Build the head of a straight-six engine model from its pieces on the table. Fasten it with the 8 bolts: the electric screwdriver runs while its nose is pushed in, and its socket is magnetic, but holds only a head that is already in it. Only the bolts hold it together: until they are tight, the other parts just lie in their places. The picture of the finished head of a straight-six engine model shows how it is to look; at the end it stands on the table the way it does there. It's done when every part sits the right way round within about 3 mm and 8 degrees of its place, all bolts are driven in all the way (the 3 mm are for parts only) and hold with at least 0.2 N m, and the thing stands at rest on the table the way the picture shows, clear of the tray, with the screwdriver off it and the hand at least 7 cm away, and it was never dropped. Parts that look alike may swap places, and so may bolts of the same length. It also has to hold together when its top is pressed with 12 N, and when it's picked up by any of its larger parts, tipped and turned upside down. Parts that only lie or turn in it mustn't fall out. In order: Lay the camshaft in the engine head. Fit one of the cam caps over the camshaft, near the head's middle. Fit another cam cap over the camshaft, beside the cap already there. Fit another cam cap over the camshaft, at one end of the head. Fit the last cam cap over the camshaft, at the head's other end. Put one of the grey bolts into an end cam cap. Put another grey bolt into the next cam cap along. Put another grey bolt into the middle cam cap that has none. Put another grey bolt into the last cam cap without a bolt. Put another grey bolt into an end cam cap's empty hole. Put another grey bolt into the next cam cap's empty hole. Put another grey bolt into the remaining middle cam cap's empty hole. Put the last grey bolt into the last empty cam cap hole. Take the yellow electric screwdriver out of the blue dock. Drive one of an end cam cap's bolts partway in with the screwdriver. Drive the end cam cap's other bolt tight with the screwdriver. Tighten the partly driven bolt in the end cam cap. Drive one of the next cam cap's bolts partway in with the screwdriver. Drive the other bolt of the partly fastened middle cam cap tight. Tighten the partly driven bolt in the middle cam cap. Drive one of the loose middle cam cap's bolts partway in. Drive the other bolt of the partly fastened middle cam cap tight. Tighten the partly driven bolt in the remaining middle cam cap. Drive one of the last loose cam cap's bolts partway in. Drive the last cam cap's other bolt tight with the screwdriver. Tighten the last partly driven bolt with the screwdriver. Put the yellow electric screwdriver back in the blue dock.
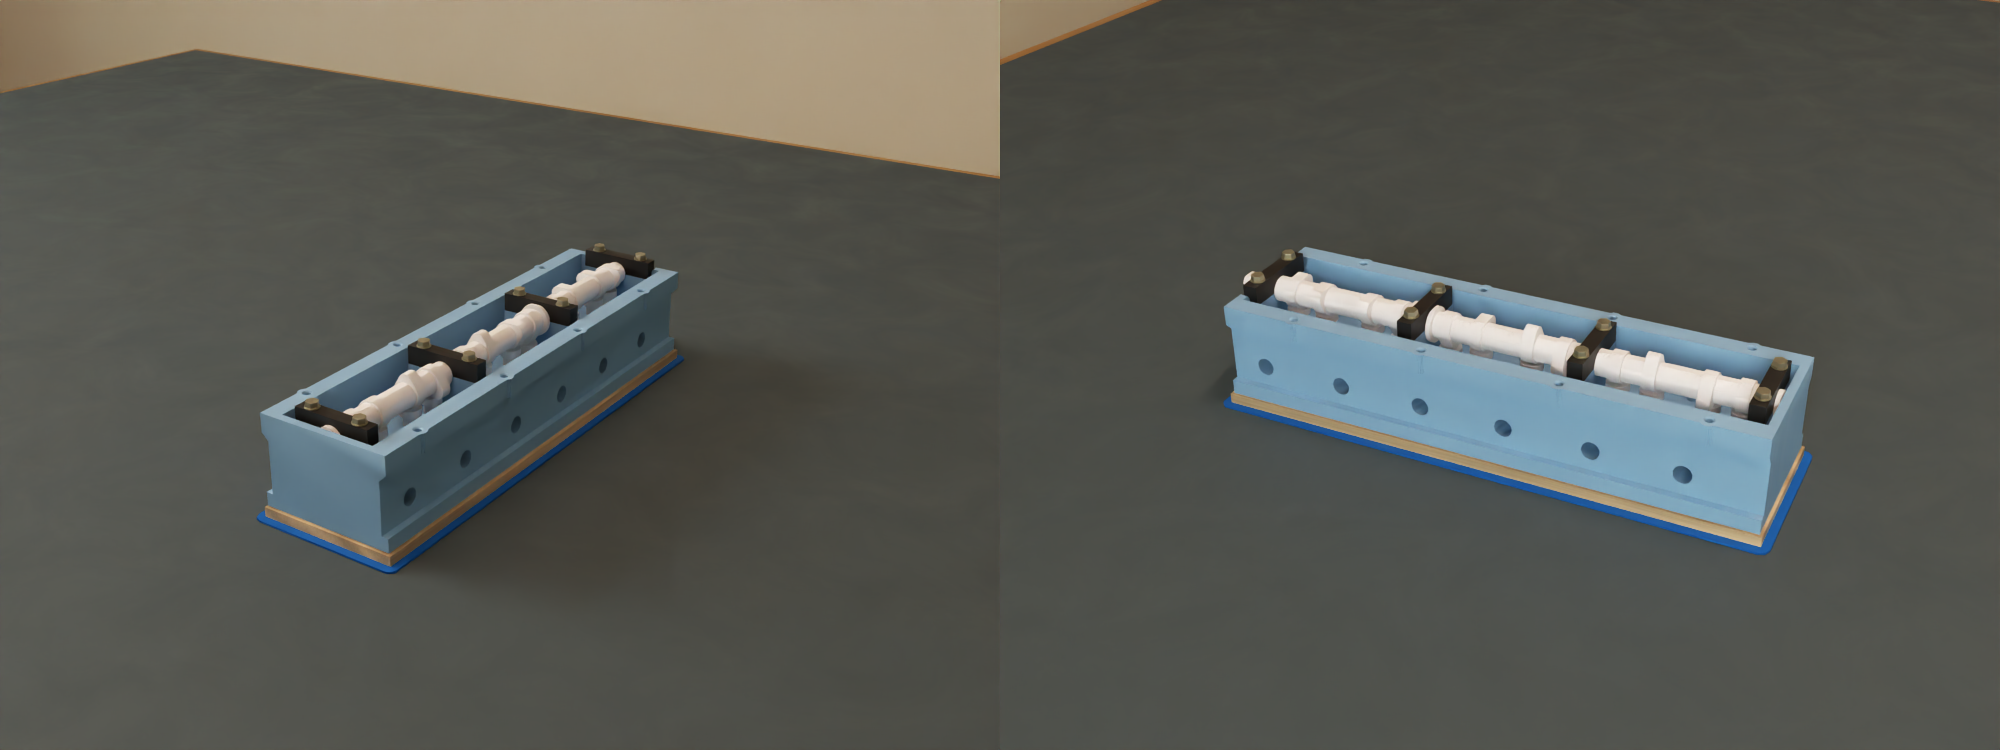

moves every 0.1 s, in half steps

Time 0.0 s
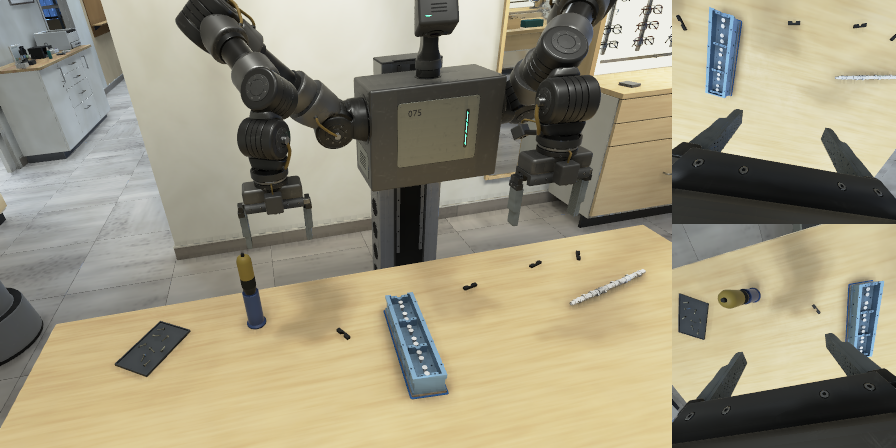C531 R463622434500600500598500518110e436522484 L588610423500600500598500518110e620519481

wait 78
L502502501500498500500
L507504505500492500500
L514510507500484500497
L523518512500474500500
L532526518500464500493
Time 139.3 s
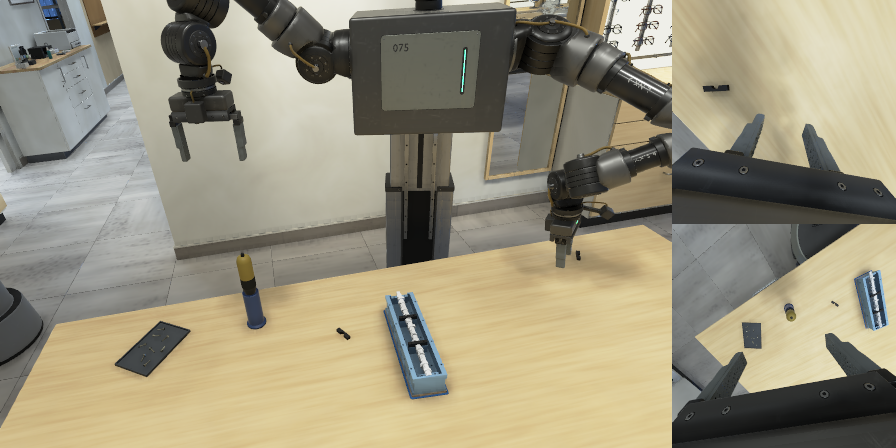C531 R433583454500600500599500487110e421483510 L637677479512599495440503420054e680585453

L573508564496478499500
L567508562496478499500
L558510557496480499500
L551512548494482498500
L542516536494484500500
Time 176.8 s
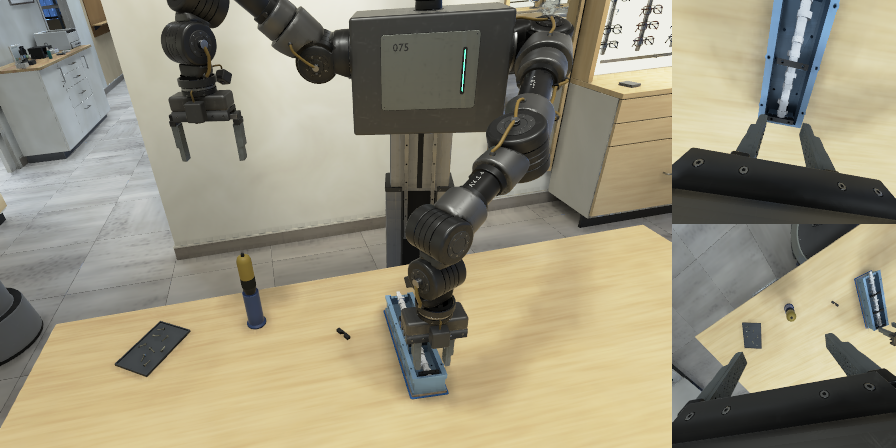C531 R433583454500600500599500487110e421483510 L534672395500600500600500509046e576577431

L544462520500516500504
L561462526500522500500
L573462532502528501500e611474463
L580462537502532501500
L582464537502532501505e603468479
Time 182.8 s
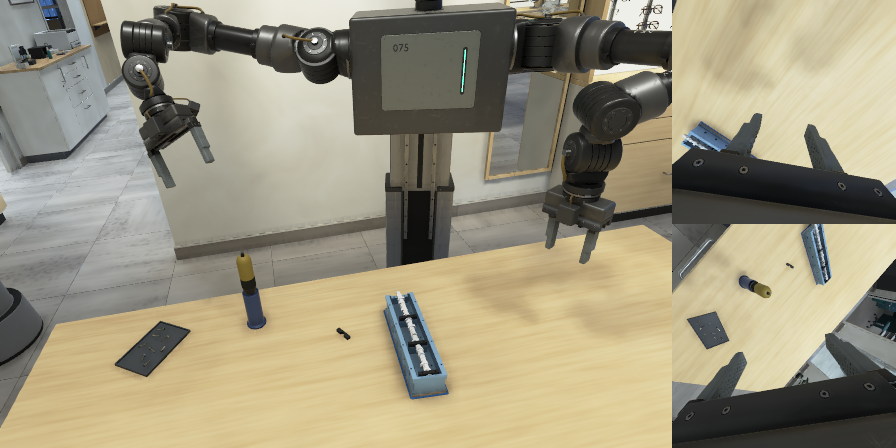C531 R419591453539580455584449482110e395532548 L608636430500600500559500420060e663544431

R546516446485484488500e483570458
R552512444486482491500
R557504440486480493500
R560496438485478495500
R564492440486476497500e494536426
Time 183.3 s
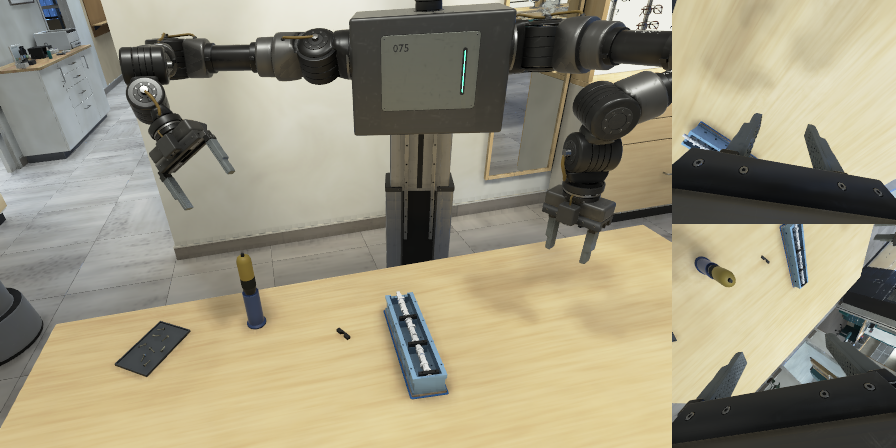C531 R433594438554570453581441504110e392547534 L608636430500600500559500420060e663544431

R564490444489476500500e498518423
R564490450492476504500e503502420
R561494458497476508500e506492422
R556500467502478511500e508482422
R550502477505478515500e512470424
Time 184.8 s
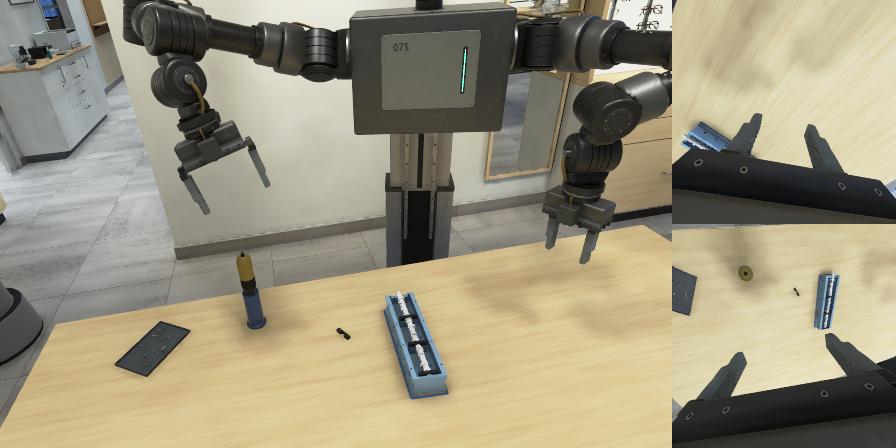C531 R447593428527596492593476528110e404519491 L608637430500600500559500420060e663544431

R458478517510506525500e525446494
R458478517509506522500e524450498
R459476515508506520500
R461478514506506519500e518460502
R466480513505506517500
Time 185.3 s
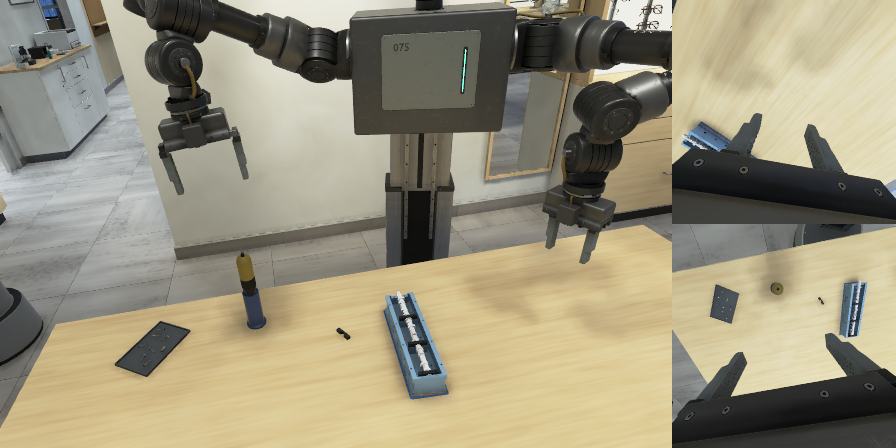C531 R437587432510600498597491522110e410507491 L608636430500600500559500420060e663544431

R473482512504504512500e515468505
R480484510503504510500
R485488507502504507500
R490494505501502504500
hold
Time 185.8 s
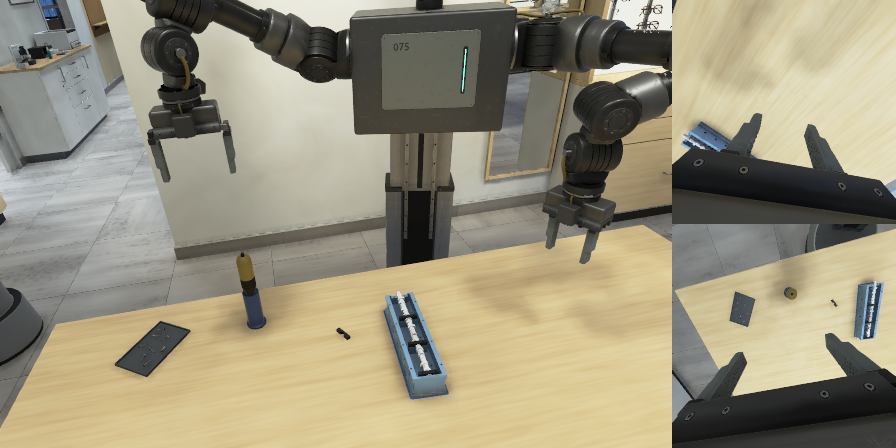C531 R431583435500600500598500518110e412502492 L608636430500600500559500420060e663544431

hold
hold
hold
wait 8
R502502501
R506508500499494502500
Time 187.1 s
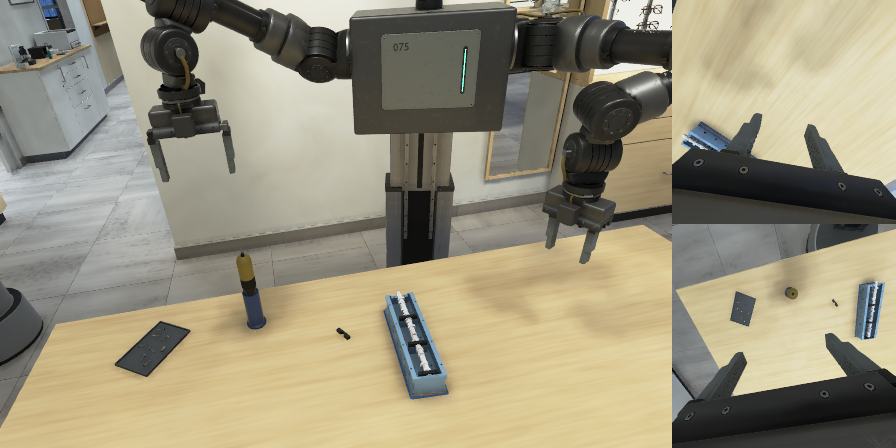C531 R431583435500600500598500518110e412502492 L608636430500600500559500420060e663544431

R511516500499488502494
R519528500499480504500e504502489
R529542502499472504487
R539556503498464506500
R546566501495458507493e497536467
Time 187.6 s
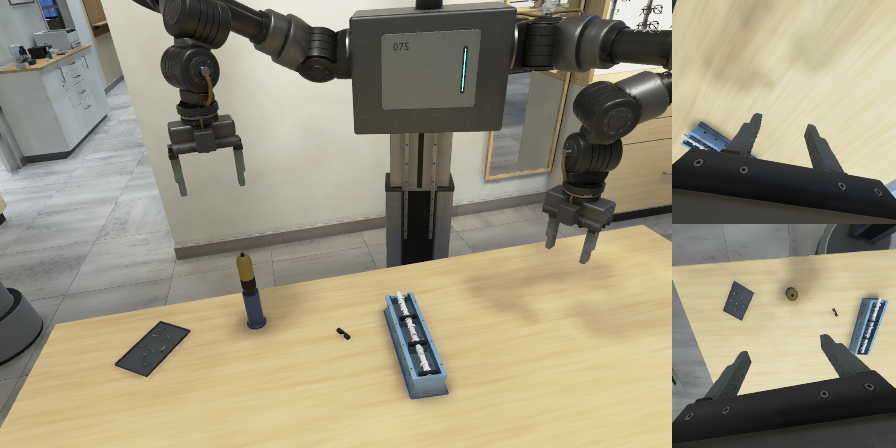C531 R435590435497600499594503535097e413504488 L608636430500600500559500420060e663544431

R552574502495452507500
R552578502497452508493e503552450
R552580502497450508500
R551578501497450508492
R551578499499450510500e524554438
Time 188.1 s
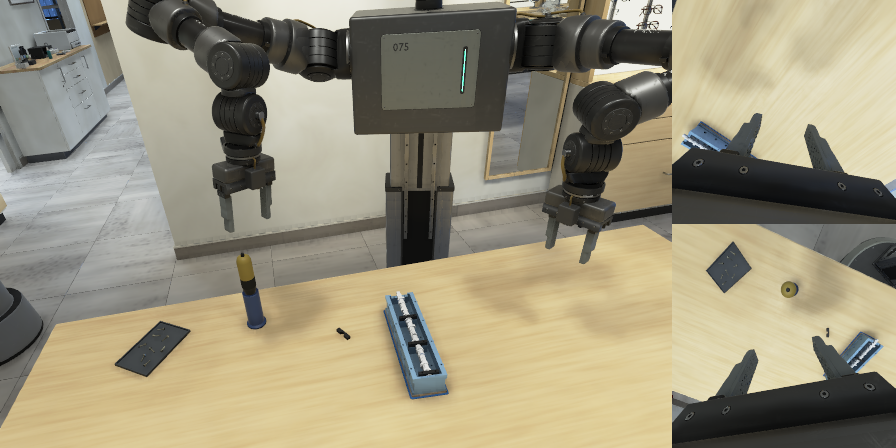C531 R450613435491599493566511574075e415516475 L608636430500600500559500420060e663544431

R553580500499450510493
R552580497500452511500
R550578496500452511494
R549578500500450511500
R549578505500450511495
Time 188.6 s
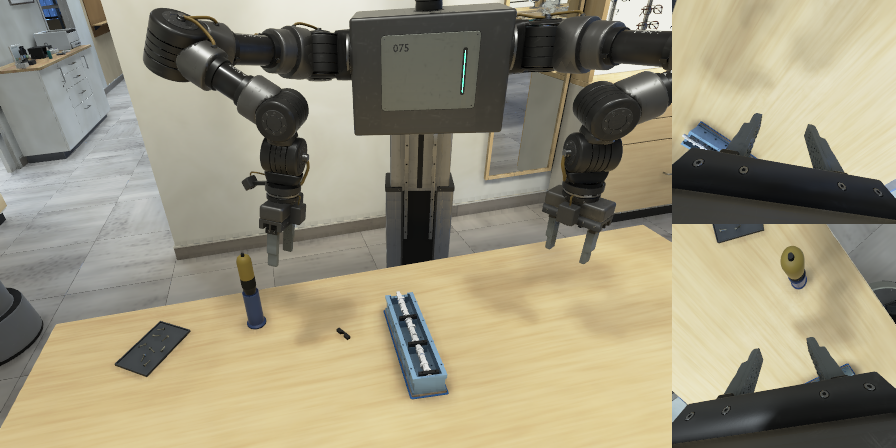C531 R463634435485598488525515596062e426531457 L608636430500600500559500420060e663544431

R551578505502452513500
R552578503502452513500
R553578500504452514500
R553578500504452514497
R553580500504452514507e569588467
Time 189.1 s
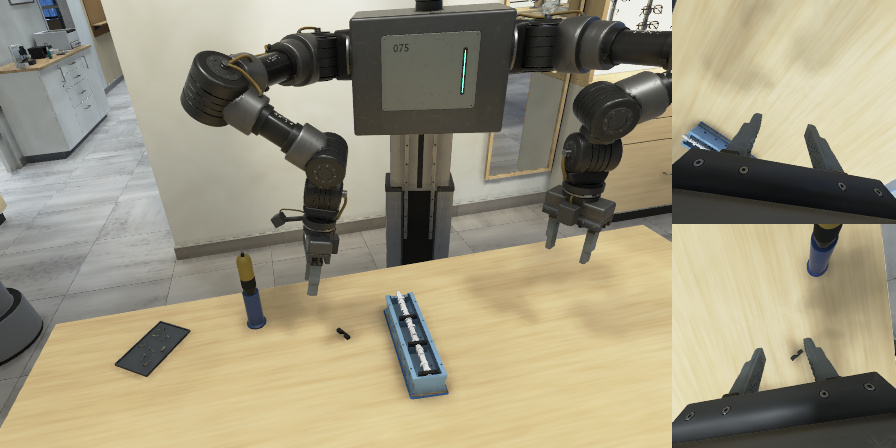C531 R476652435480597484484513598054e445548443 L608636430500600500559500420060e663544431

R551580501504452514500 Le498494499
R550578503505454515500e570582482
R548572502504458514500
R543570505504464512500
R533560503503472510500
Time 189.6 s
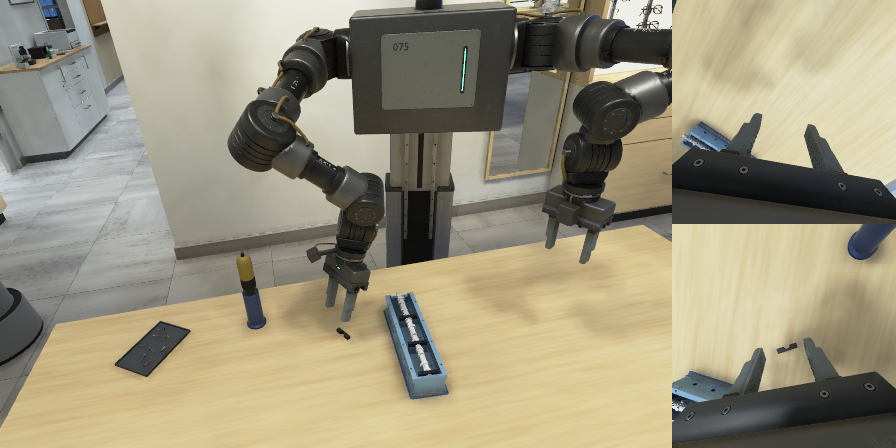C531 R489673435475594479445504584054e463569438 L608636430500600500559500420060e663543431

R523548502502480507500e525550507
R513536500501488504500e507546511
R504526501
R500516500500498500500
hold
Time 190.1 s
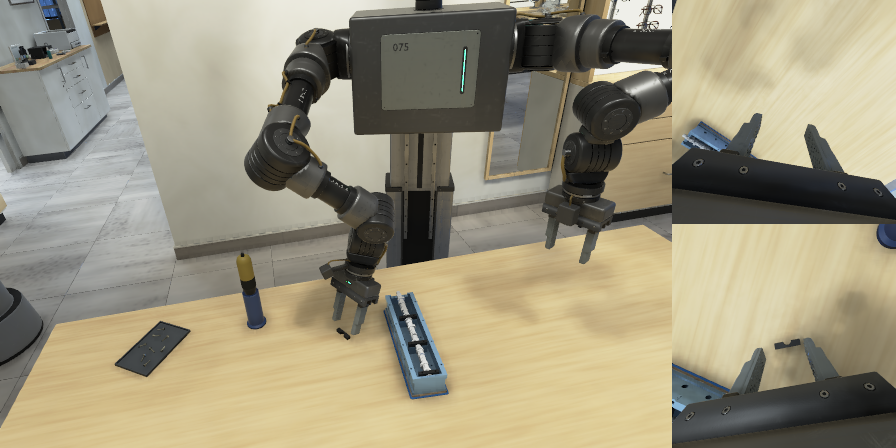C531 R493683436473594477435500576054e467578440 L608636430500600500559500420060e663543431

hold
hold
hold
hold
hold
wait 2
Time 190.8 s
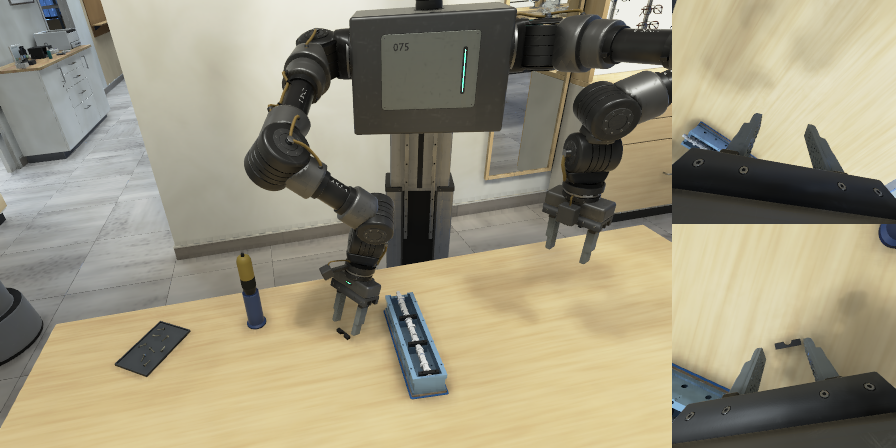C531 R493684436473594477434500575054e466578440 L608636430500600500559500420060e663543431

hold
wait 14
R499502502
R499506504
R497512503500502500500
R496518505e490520509
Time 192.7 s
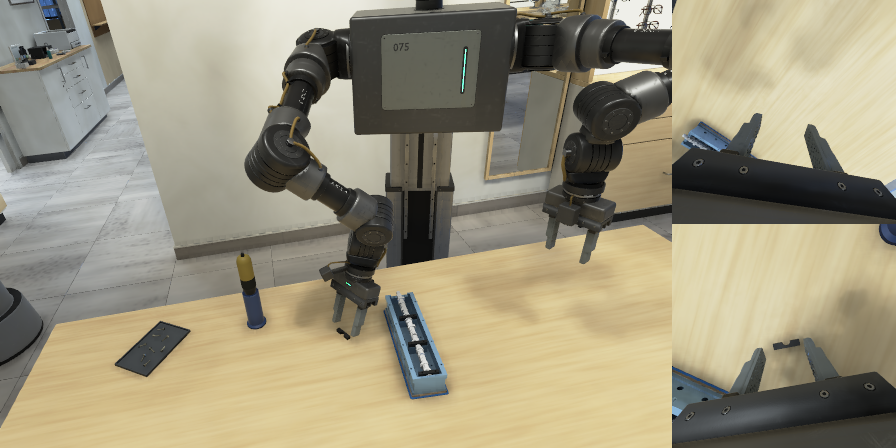C531 R493685436473594477435500576054e466579440 L608636430500600500559500420060e663543431

R496520505501502498500
R497520503e486526514
R498516499
R500512500
hold
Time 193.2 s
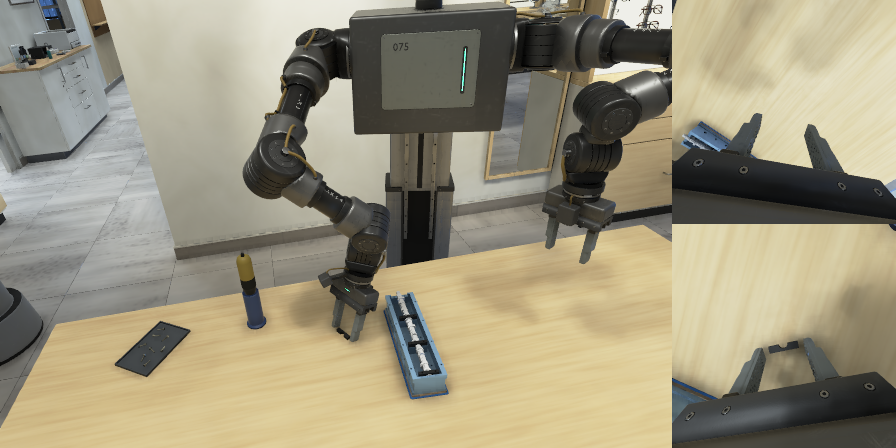C531 R492689436474594478436500576054e464584443 L608636430500600500559500420060e663543431

R500504500
R500504500500500500500
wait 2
R500504500500500500460
R500504500500500500460
R500504500500500500460
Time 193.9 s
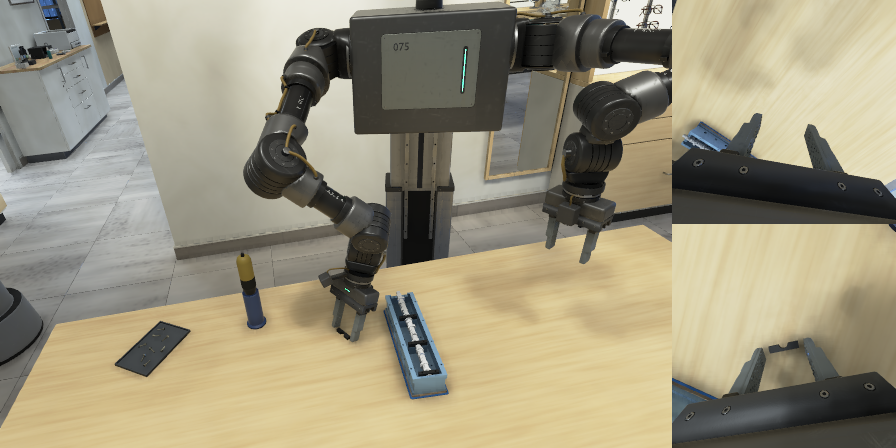C531 R492689436474594478435500576048e464584443 L608636430500600500559500420060e663543431

R500504500500500500460
R499504502500500500490
R499504502500500500490
R500504500500500500490
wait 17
R500502500
R500500500
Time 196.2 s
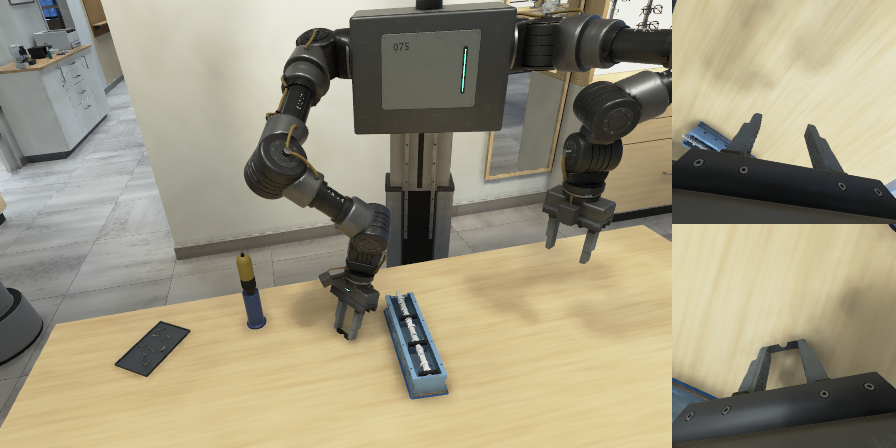C531 R492689436473594477435500576039e464584443 L608636430500600500559500420060e663543431

R500496500503500497500
R498492499506500494500
R497488501512500485500
R497488501519500477500
R498490499526500467500
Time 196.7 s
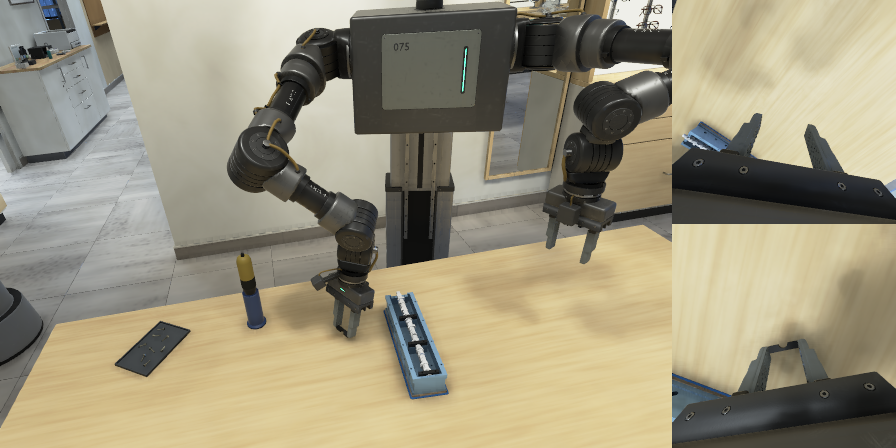C531 R492687437485598488435499576039e456581444 L608636430500600500559500420060e663543431

R496492499533500461500
R497494497537500456500
R499494496537500454500
R497494497537500454500
R497496497538500452500
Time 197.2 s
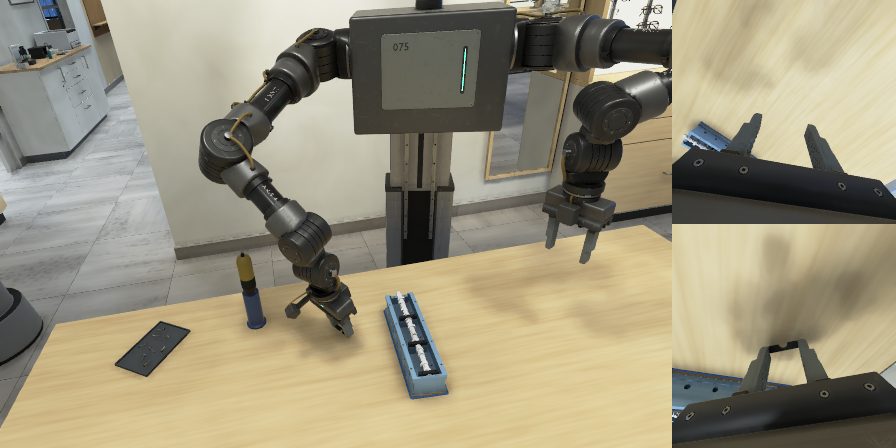C531 R491686436523595521435499576039e440578451 L608636430500600500559500420060e663543431

R496498499537500454500
R496498499537500456500
R496500499533500461500
R498502499528502468500
R501506498519502477500
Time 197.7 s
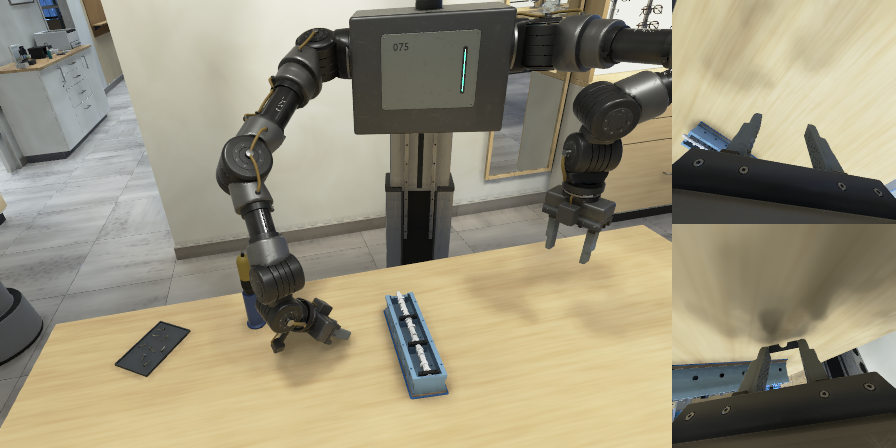C531 R490686436554571546436499577039e448586450 L608636430500600500559500420060e663543431

R503508499511500487500
R502508501505500493500
R499508502
R499506502
hold
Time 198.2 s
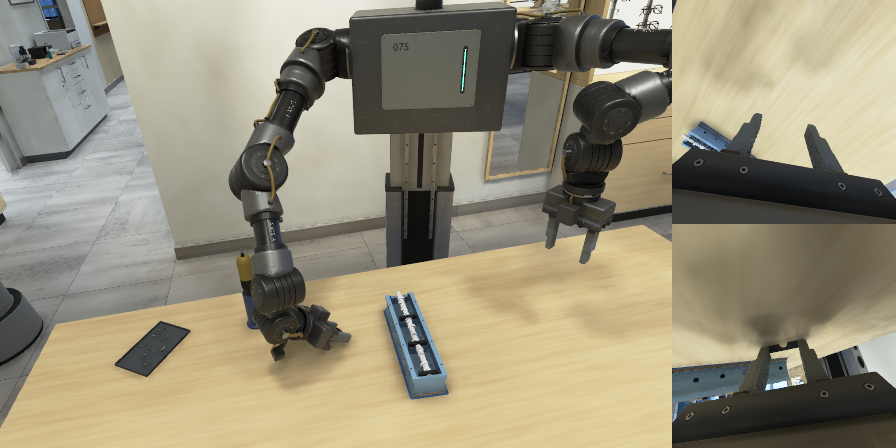C531 R491688436557567548436500577039e454591449 L608636430500600500559500420060e663543431

hold
R500500500
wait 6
R500500500500500500514
R500500500500500500509
hold
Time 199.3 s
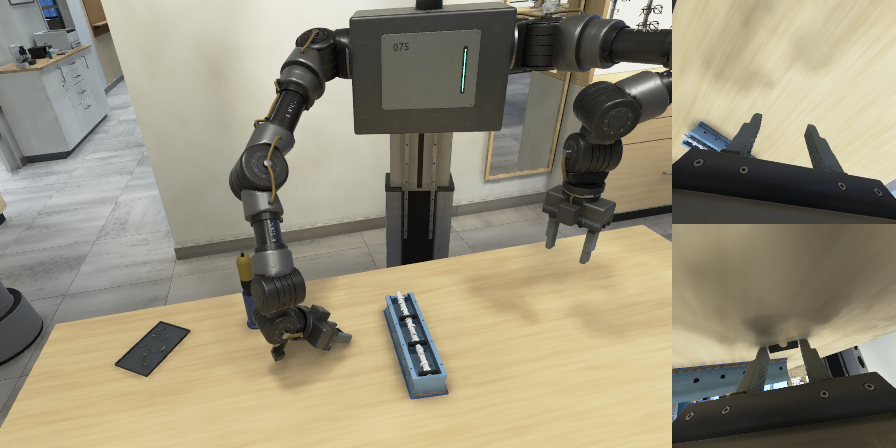C531 R491688435557567548436500577049e454591449 L608636430500600500559500420060e663543431

hold
hold
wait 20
R497496501
R497494501499500502500
R498492499496500505504
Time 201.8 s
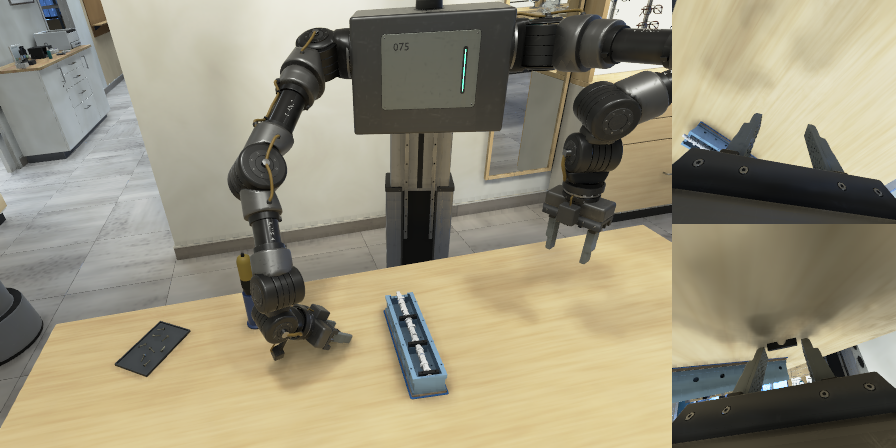C531 R490687436557567548436499577048e453590449 L608636430500600500559500420060e663543431

R500492500492500512500
R500490500485500518500
R500490500481500525500
R500492500474500531500
R501494498470498536500
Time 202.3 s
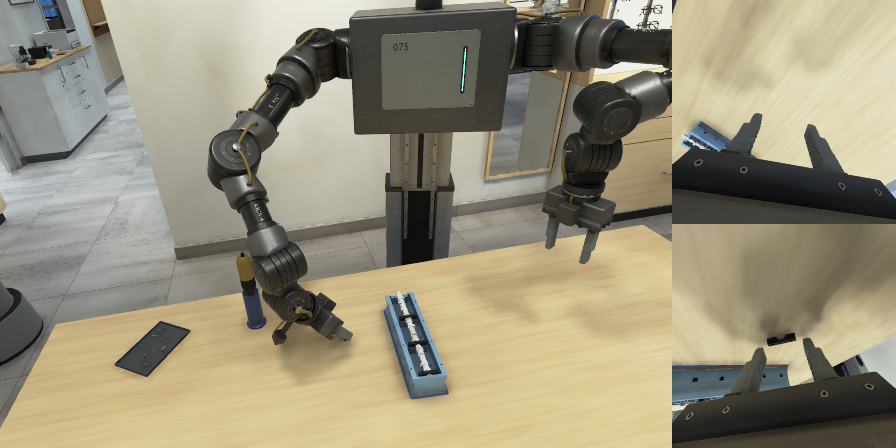C531 R490685436542583537436499577052e441583452 L608636430500600500559500420060e663543431

R499496497467500539505
R497496497465500541500
R496496499467500539500
R499496497471500534500
R499498497477500528497e524490481
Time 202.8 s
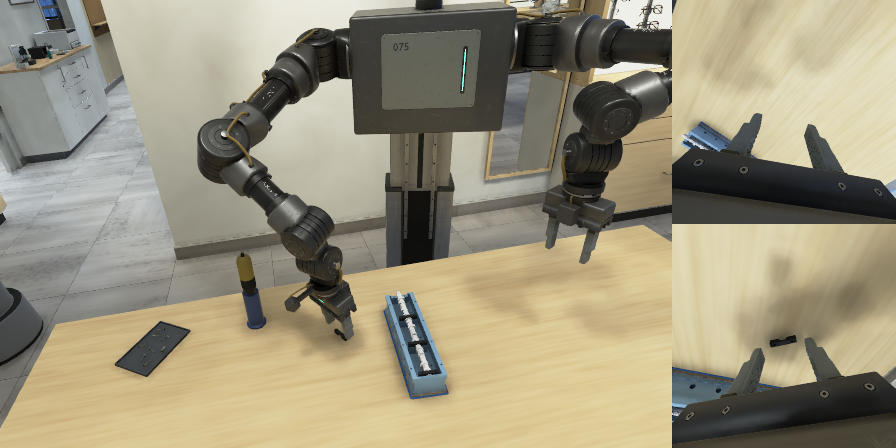C531 R490684435511599510436500577057e439578451 L608636430500600500559500420060e663543431

R498498499483500519500
R500498500489500513500
R499500502495500509500
hold
hold
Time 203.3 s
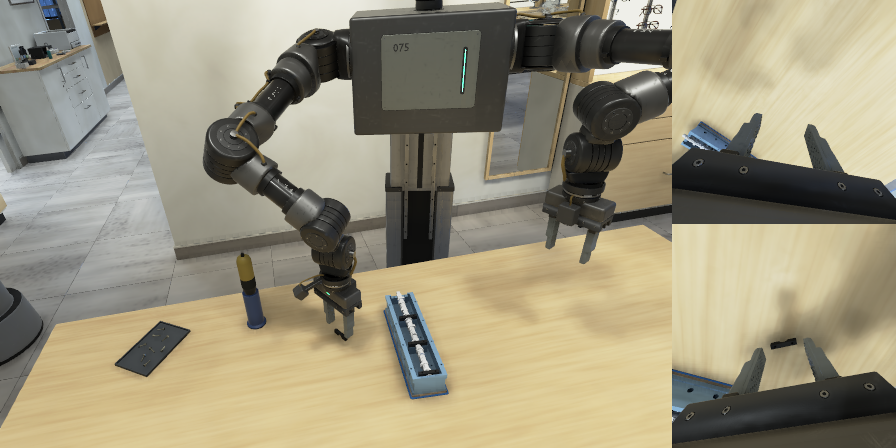C531 R490684435499600500436500577054e443577449 L608636430500600500559500420060e663543431

hold
R500500500
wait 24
R500504500
R500508500
R501512503
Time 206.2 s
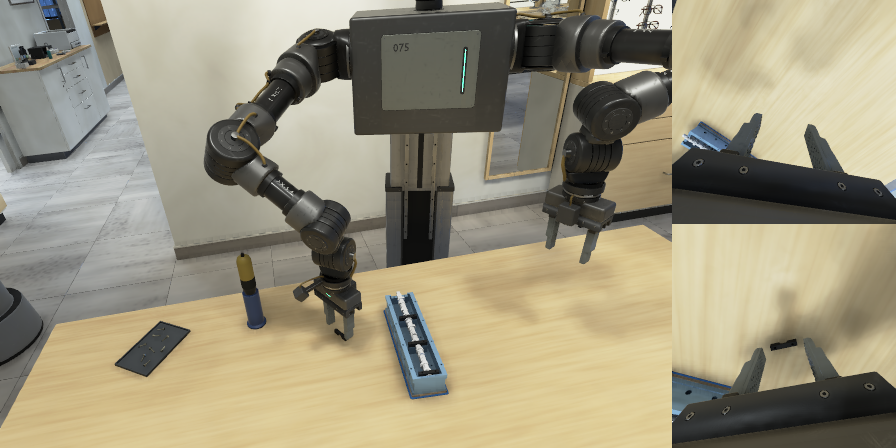C531 R490685435499600500436499577054e443578449 L608636430500600500559500420060e663543431

R501516503
R500516500
R501514498
R500510500
R499506502
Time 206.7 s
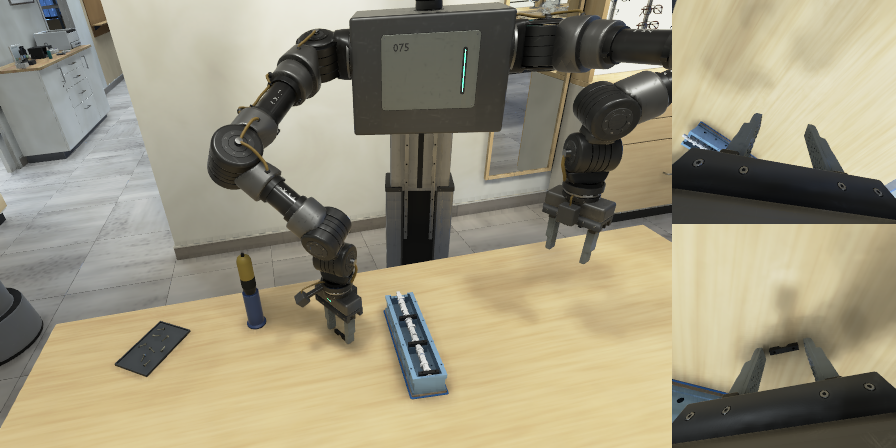C531 R490689435499600500436499577054e444581449 L608636430500600500559500420060e663543431

hold
R500502500
R500500500500500500460
R500500500500500500460
R500500500500500500460
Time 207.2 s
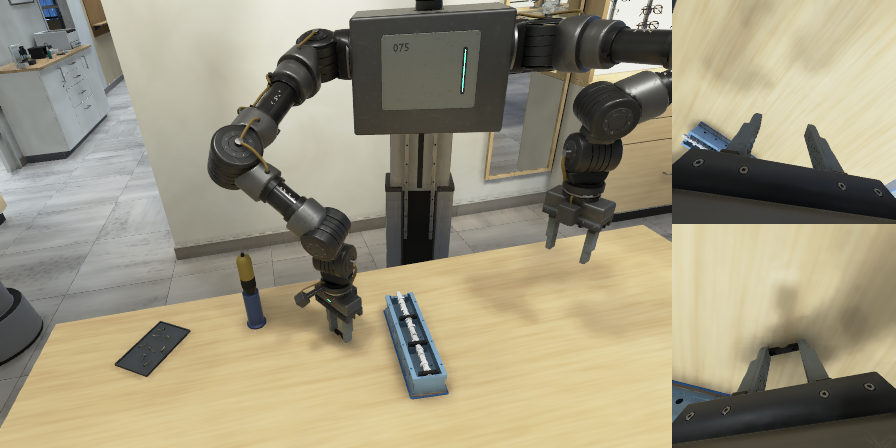C531 R490689435499600500436499577039e444581449 L608636430500600500559500420060e663543431

R500500500500500500460
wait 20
R500496500
R500494500
R500490500
R501484503
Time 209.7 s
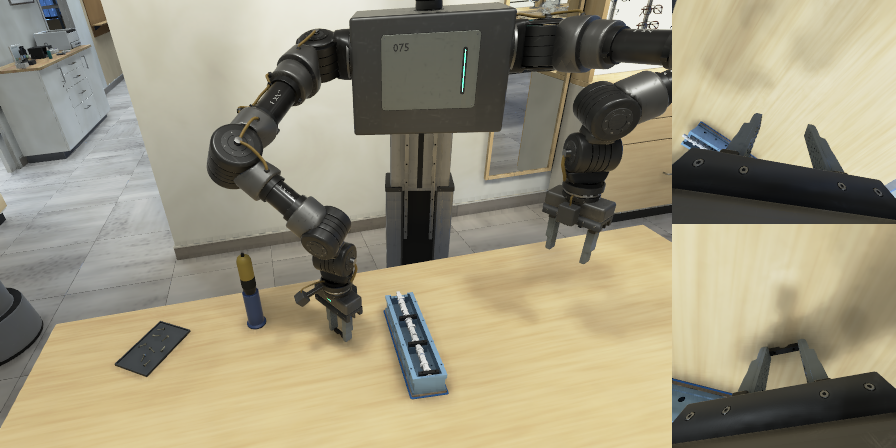C531 R490688435499600500436499577039e444580449 L608636430500600500559500420060e663543431

R505476504500496500500
R511472504500490500500
R522466510500482500500
R533462516500474500500
R547458523500466500500
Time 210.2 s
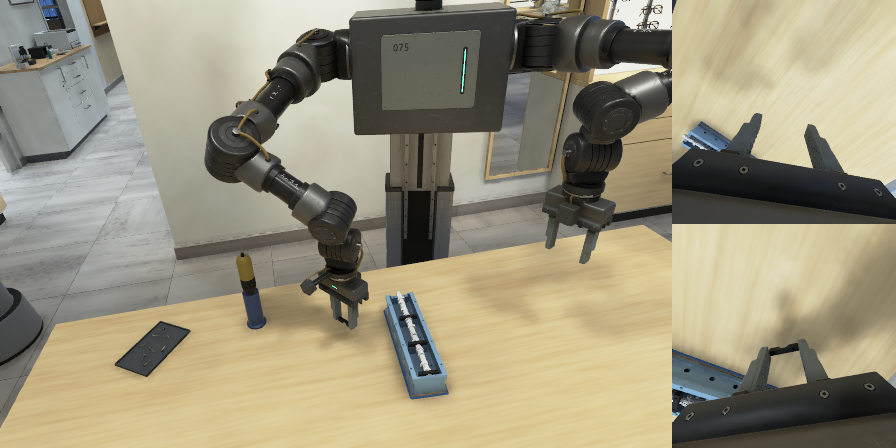C531 R494680437500600500427500568039e445575447 L608636430500600500559500420060e663543431

R556456526500458500500e542470472
R566458534500450500500
R570464537500446500500
R573474539502444501500
R572480536502444501500
